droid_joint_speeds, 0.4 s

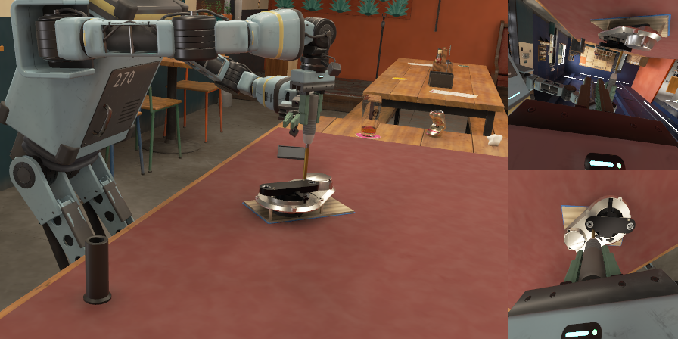R joints 119 4 -90 54 93 -93 81, 610 -27 237, 1 -1 -100, -51 -86 0, 31. L joints 63 52 -46 85 142 -68 90, 503 205 167, -1 -99 -17, 100 -1 0, 11. Torso joints 425. Base. Camera 907 -1447 532, -28 92 -29, 95 31 6

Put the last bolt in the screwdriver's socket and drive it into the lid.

[-0.01, 0.00, 0.00, 0.00, -0.01, 0.01, 0.00, 0.81, 0.00, 0.00, 0.00, 0.00, 0.00, 0.00, 0.00, 0.90, 0.000, 0.000, 0.000, 0.000]
